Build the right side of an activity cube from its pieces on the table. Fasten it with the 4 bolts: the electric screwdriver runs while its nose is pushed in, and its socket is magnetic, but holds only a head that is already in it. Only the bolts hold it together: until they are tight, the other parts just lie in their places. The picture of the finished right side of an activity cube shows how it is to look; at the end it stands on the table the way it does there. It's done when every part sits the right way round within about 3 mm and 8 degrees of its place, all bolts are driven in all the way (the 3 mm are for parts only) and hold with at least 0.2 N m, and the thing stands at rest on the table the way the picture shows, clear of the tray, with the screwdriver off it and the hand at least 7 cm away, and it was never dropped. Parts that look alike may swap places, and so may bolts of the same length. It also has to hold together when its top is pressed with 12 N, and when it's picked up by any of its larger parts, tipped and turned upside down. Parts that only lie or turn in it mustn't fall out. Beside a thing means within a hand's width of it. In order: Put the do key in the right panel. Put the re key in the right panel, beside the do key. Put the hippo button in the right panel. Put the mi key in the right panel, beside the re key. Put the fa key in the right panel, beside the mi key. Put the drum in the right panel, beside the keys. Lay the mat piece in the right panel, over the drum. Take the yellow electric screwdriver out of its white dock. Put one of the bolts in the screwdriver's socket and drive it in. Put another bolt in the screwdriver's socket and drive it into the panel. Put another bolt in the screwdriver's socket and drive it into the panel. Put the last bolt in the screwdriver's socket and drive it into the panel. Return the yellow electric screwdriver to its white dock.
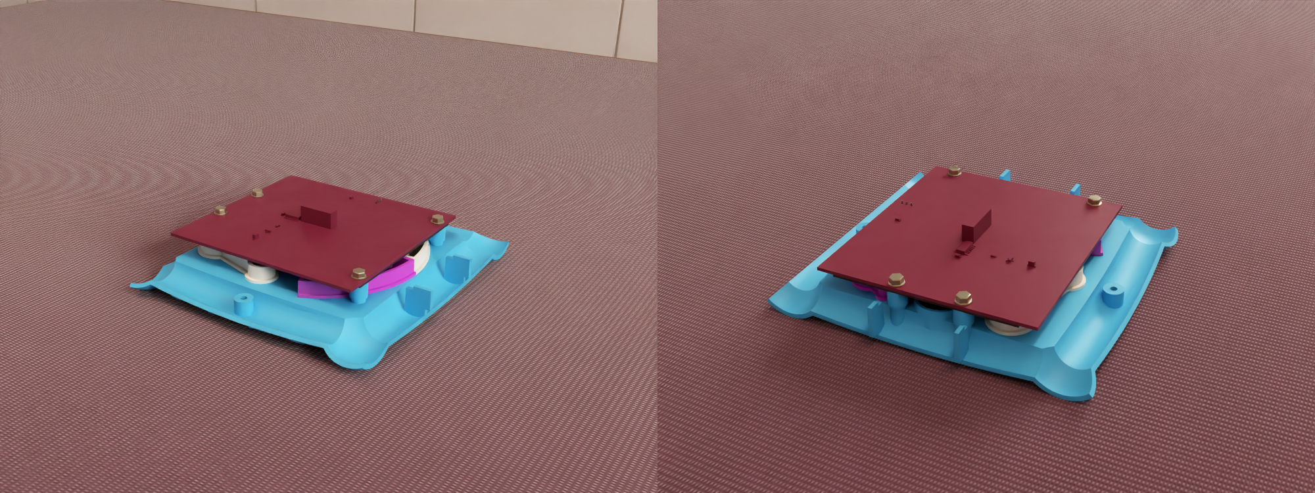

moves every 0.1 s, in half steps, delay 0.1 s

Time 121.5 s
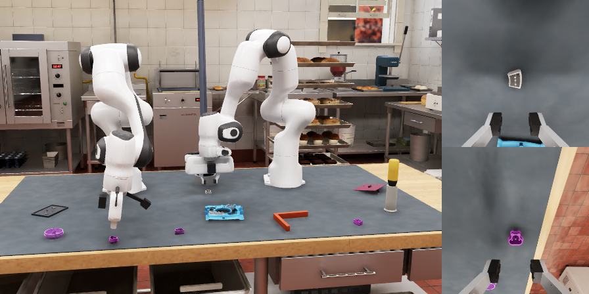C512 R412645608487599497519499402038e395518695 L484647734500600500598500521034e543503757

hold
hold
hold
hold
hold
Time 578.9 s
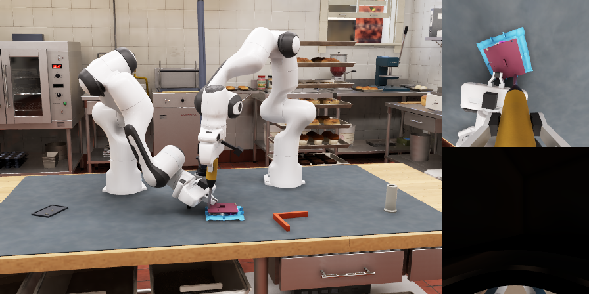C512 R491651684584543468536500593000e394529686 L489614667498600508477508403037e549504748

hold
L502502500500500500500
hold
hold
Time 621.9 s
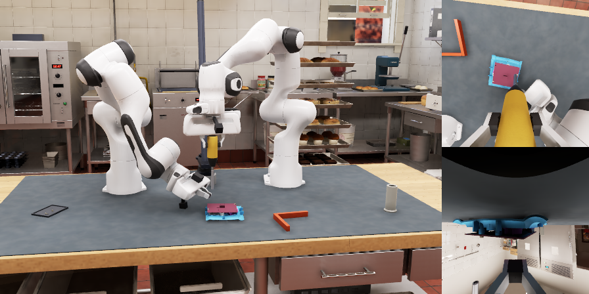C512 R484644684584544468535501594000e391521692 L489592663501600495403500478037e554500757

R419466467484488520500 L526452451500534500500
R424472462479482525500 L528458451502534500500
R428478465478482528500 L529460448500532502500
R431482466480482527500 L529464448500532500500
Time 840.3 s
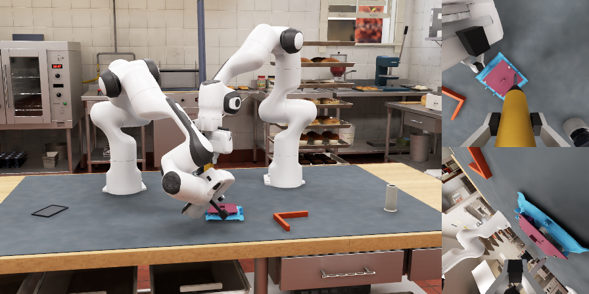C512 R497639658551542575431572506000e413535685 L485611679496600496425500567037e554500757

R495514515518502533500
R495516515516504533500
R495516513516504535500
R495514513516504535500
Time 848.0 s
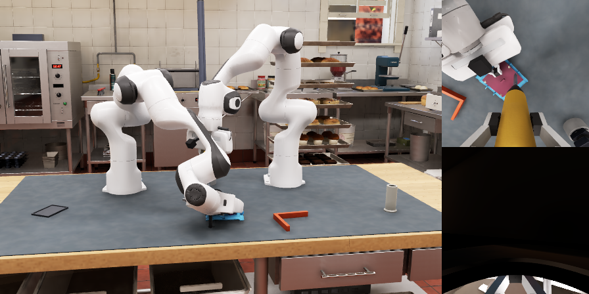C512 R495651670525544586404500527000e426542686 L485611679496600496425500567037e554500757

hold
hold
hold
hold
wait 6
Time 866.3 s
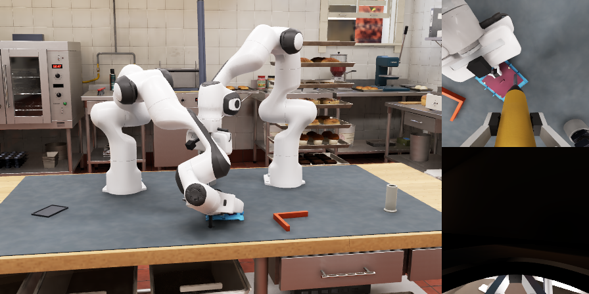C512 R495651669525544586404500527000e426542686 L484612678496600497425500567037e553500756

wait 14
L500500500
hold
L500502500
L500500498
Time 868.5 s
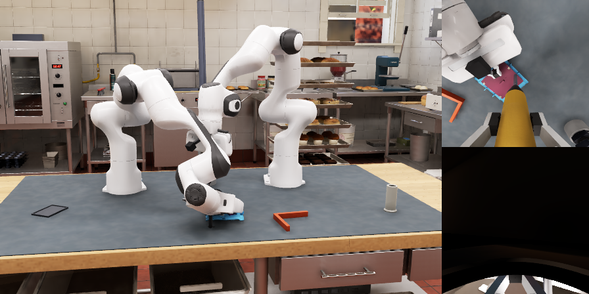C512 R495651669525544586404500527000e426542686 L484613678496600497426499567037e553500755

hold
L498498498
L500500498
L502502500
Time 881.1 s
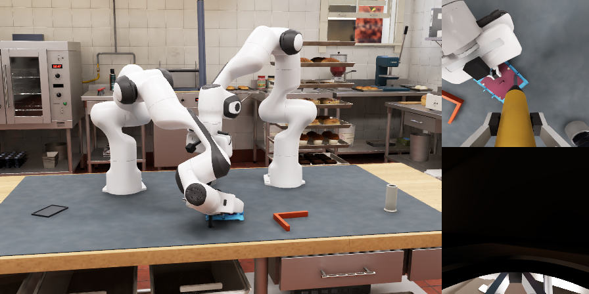C512 R495651669525544586404500527000e426542687 L484615678496600497426499567037e553501754

L500508500
L502510500
hold
hold
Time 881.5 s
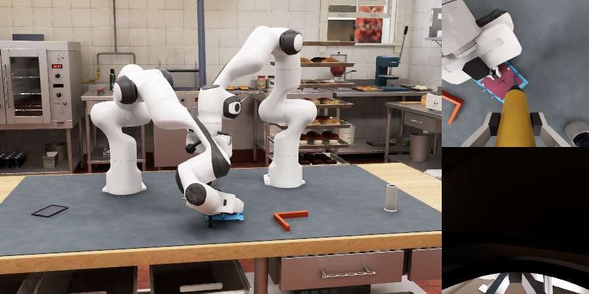C512 R495651669525544586404500527000e426542687 L484615678496600497426499567037e553501754

hold
L500508500
L500510500
hold
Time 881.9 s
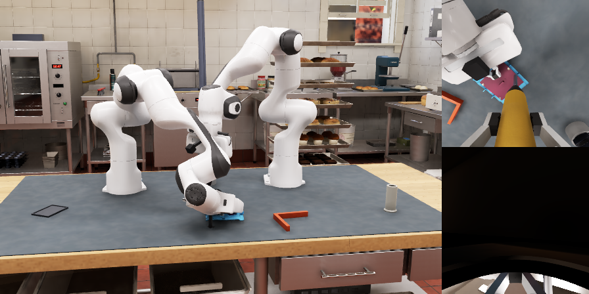C512 R495651669525544586404500527000e426542687 L484615678496600497425499567037e553501754

hold
hold
hold
hold
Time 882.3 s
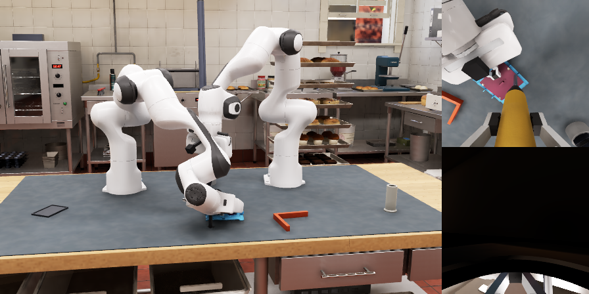C512 R495651669525544586404500527000e426542687 L484615678496600497426500567037e553501754

L502510500
hold
hold
hold
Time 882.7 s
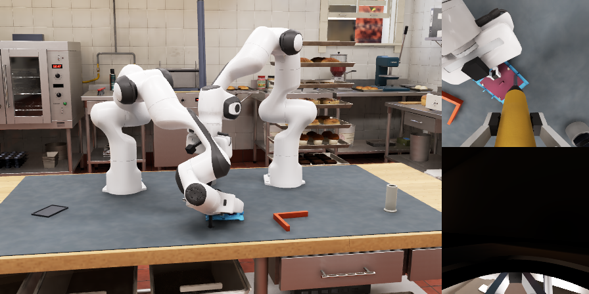C512 R495651669525544586404500527000e426542687 L484615678496600497426499567037e553501754

hold
hold
L500510500
hold
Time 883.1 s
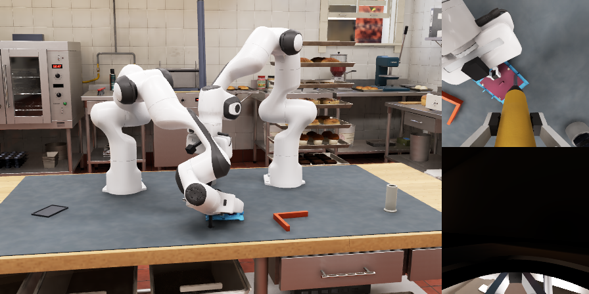C512 R495651669525544586404500527000e426542687 L484616678496600497426499567037e553501754

hold
hold
hold
hold
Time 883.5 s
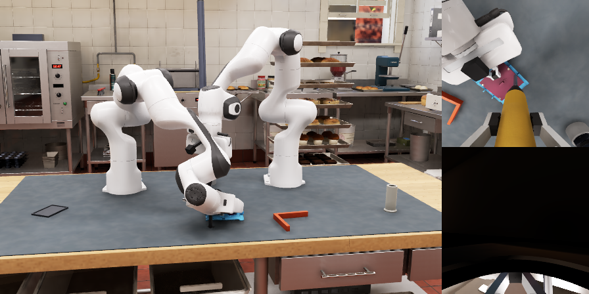C512 R495651669525544586404500527000e426542687 L484616678496600497426499567037e552501754

hold
hold
hold
hold
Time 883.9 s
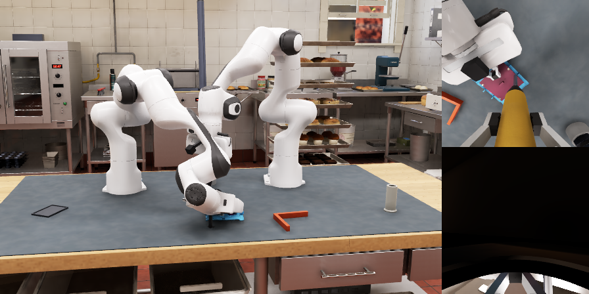C512 R495651669525544586404500527000e426542687 L484616678496600497425499567037e552501754

hold
L502510500
hold
hold
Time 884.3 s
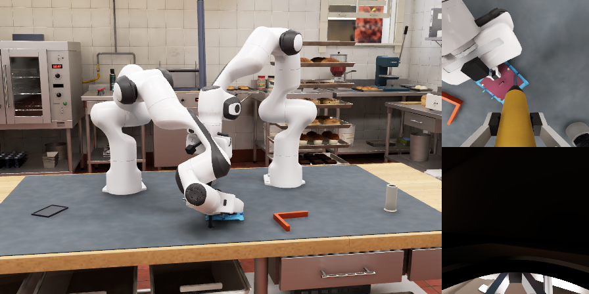C512 R495651669525544586404500527000e426542687 L484616678496600497426499567037e552501754

hold
hold
hold
hold
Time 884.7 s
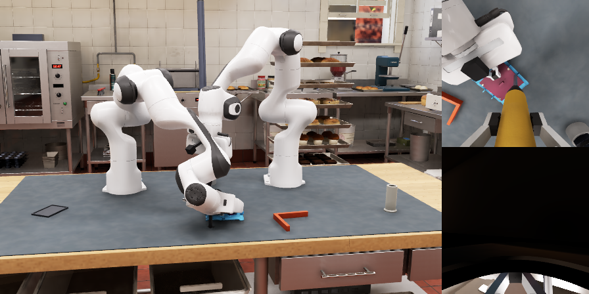C512 R495651669525544586404500527000e426542687 L484616678496600497426499567037e553501754

hold
hold
hold
hold
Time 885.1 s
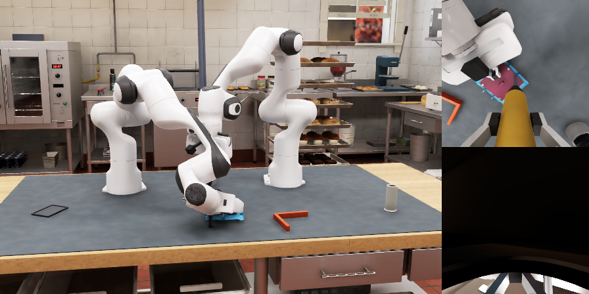C512 R495651669525544586404500527000e426542687 L484616678496600497426499567037e553501754

hold
hold
hold
hold
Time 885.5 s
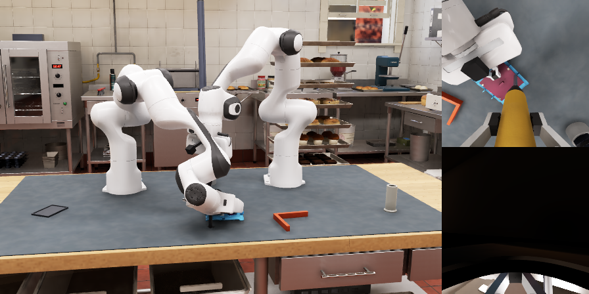C512 R495651669525544586404500527000e426542687 L484616678496600497426499567037e553501754

hold
hold
hold
hold
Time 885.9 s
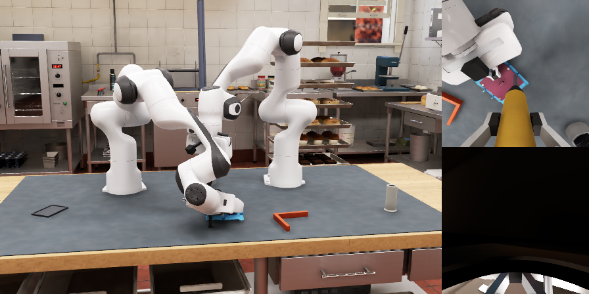C512 R495651669525544586404500527000e426542687 L484616678496600497426499567037e553501754

hold
hold
hold
hold
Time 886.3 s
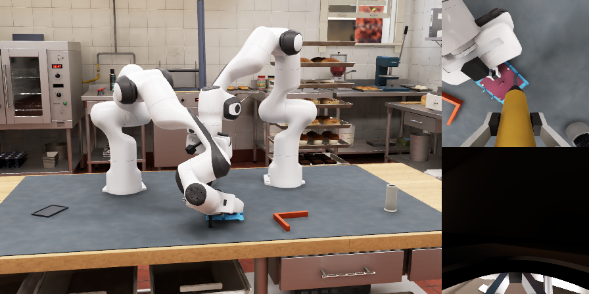C512 R495651669525544586404500527000e426542687 L484616678496600497426499567037e553501754

hold
hold
hold
hold
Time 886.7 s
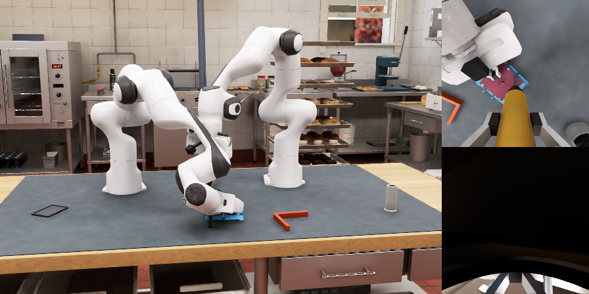C512 R495651669525544586404500527000e426542687 L484616678496600497426499567037e553501754

hold
hold
hold
hold
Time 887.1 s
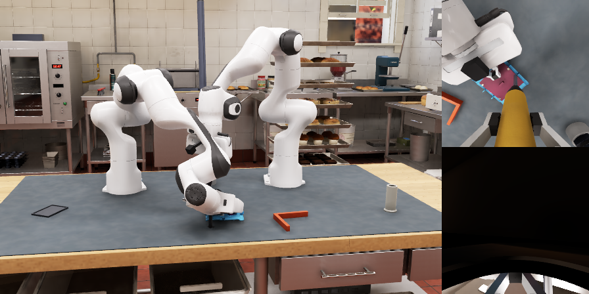C512 R495651669525544586404500527000e426542687 L484616678496600497426499567037e553501754

hold
hold
hold
hold
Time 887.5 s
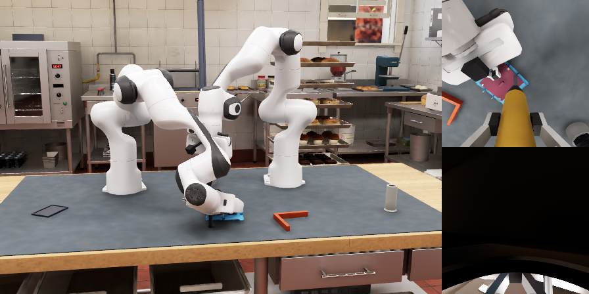C512 R495651669525544586404500527000e426542687 L484616678496600497426499567037e553501754

hold
hold
hold
hold
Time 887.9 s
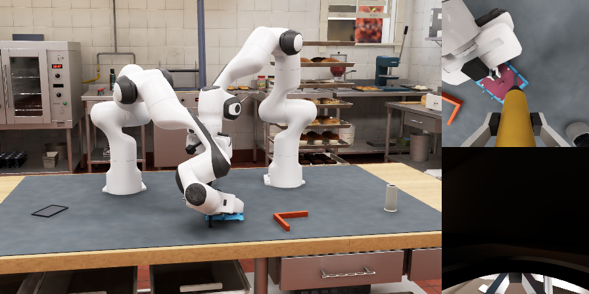C512 R495651669525544586404500527000e426542687 L484616678496600497426499567037e553501754

hold
hold
hold
hold
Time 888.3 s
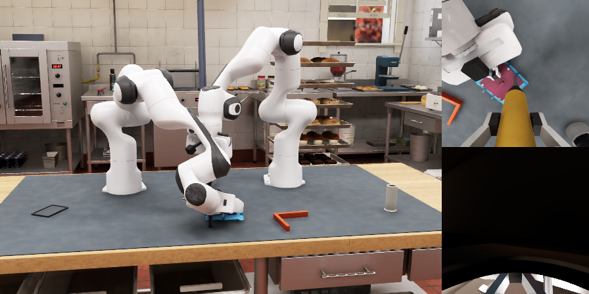C512 R495651669525544586404500527000e426542687 L484616678496600497426499567037e553501754

hold
hold
hold
R500502500 L500506500
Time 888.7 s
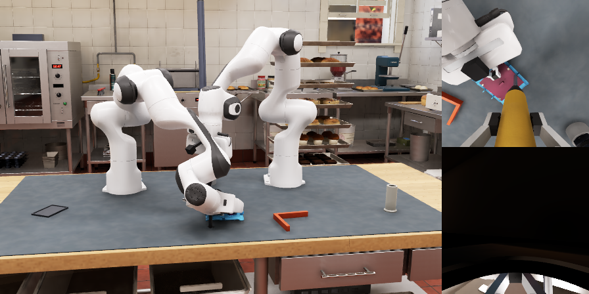C512 R495651669525544586404500527000e426542687 L484616678496600497426499567037e553501754

R500504500 L500504502
L500498502
L502494500
L502488500
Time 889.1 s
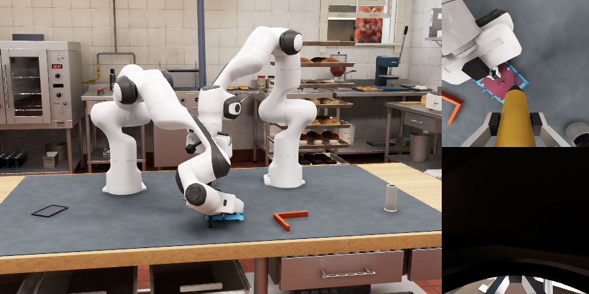C512 R495651669525544586404500527000e426542686 L484615678496600496426500567037e553501754

L502482500
L502468500
R500500500 L502456500
R500496500 L525450502
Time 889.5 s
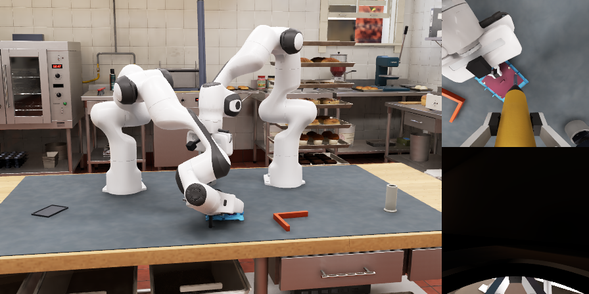C512 R495651670525544586404500527000e426542686 L485612678496600496426500567037e554500757

R498492500 L559446505
R496484493 L585450505
R493476477 L600458506
R483464461496500501500 L608466506
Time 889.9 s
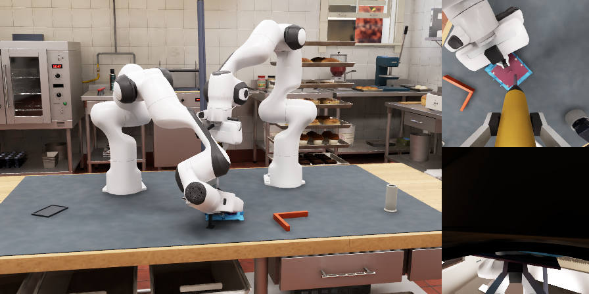C512 R495649669525544586404500527000e426541687 L495601679495600496426500567037e558496768

R469452452492500502514 L612470503
R454450453482500504509 L610474506
R442460462473498506514 L610478508
R436464471466498506500 L609478508
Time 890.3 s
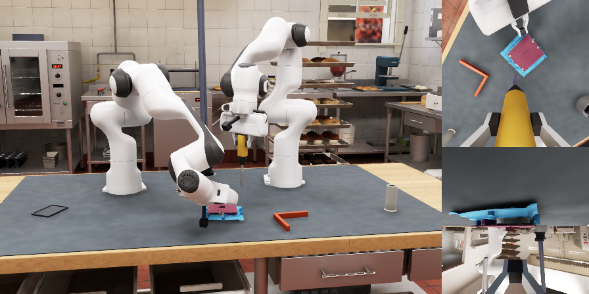C512 R488640660524550583404500528003e422535689 L519595680495600496426499567037e564495782

R429466477465498508512 L608480506
R428466481463498508500 L608482506
R427470486463496508504 L609486508
R425472486463496510500 L608486506
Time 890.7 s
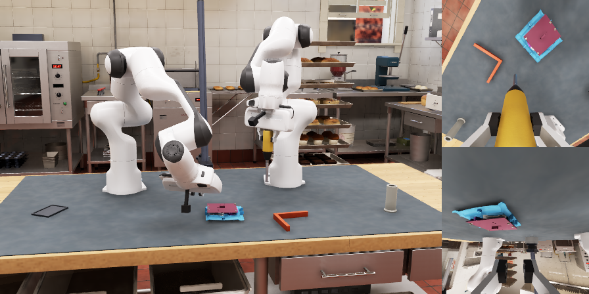C512 R474633655520571568404502526020e416519699 L542591682495600496426499567037e568496792

R425476486463496510504 L612488503
R425478486463498510500 L612488503
R423478485465498510500 L610492508
R422478483465496510500 L609494508
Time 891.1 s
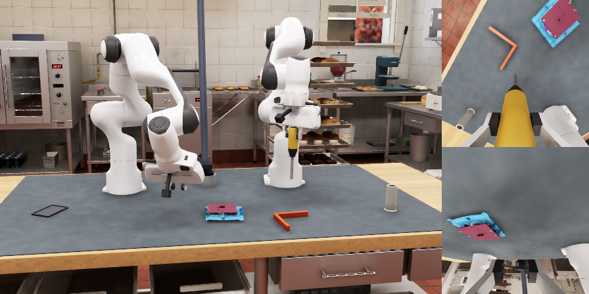C512 R458628652514587547403502524028e410508712 L565589683495600496426499567037e571497797

R422482483463496510500 L608494506
R423484485463496510500 L608492506
R421484487463496510505 L608490506
R421486487465498510500 L608490506
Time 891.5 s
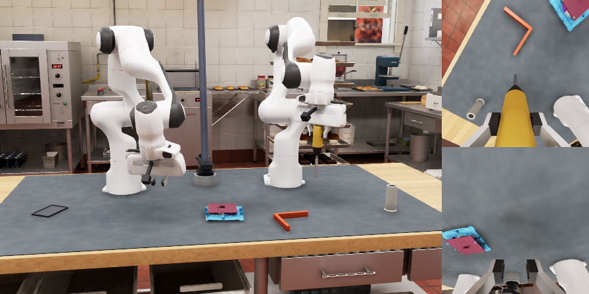C512 R441623648506597523402502521028e403501724 L588587684495600496426499567037e572497798

R426490488469498509500 L610490508
R436494490479498507497 L612492507
R451496493 L614494507
R470498494497500503500 L615500509
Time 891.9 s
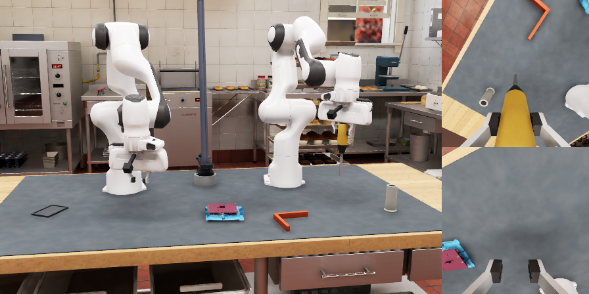C512 R425621646501600502402500519033e397497733 L611585686495600495426499567037e574496795

L615502509
L611506510
R500500500 L609508510
L607512509500500498500
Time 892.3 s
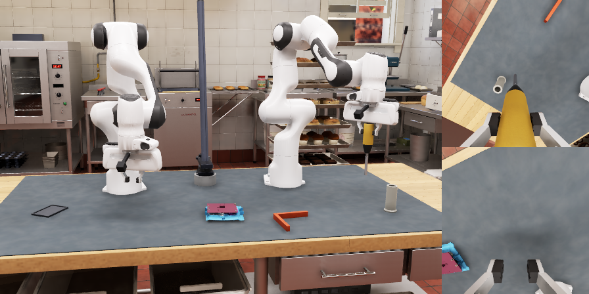C512 R421621645499600500402499519030e396497734 L635586687495600496426499567037e577495786

L600516508
L579520507
L550522503
L525518501
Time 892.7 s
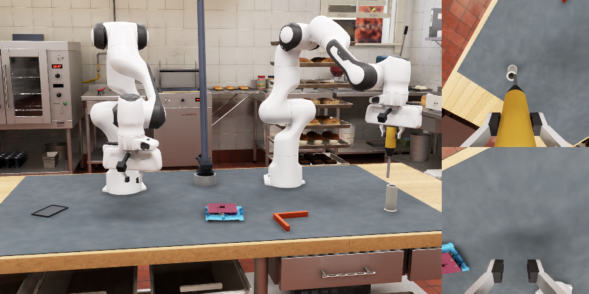C512 R421621645499600500402499519030e396497734 L655589689495600496426499567037e582496774

hold
hold
hold
hold
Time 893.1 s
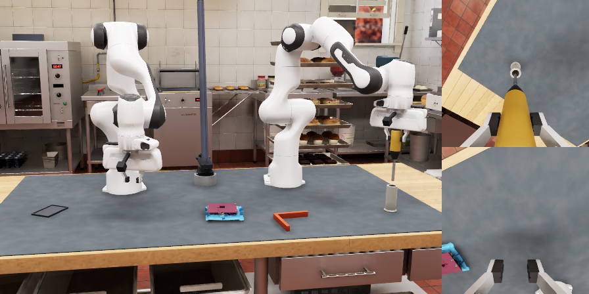C512 R421621645499600500402499519030e396497734 L658592689496600495426500567037e583496771

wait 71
L500500500
L500508500
L500520498
L498532498
L498540498
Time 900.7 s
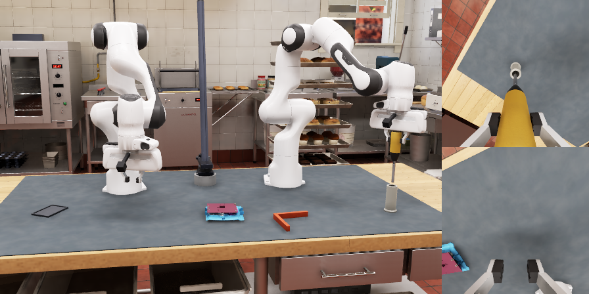C512 R421621645499600500402499519030e396497734 L658594689496600495426500567037e583497770

L500550500
L500558500
L500560500
L500556500
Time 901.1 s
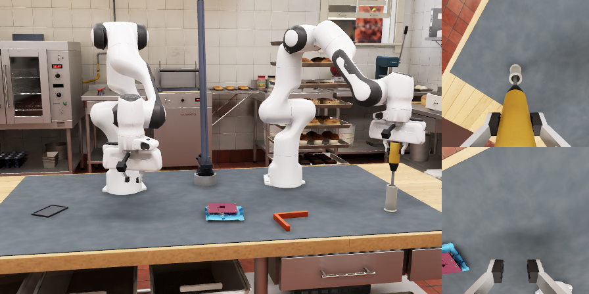C512 R421621645499600500402499519030e396497734 L658605689496600496426500567037e584498764

L500548502
L500536502
L502524500
L500518498
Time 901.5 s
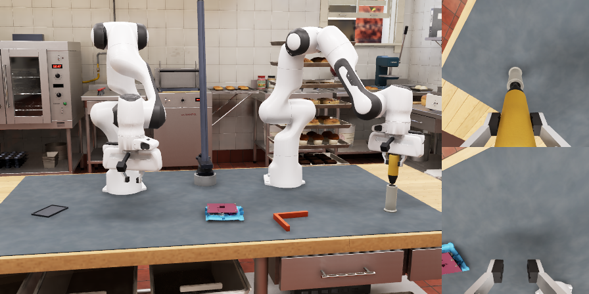C512 R421621645499600500402499519030e396497734 L658616689496600495426500567037e586500757

L500512498
L500506498
L500502500
L500502500
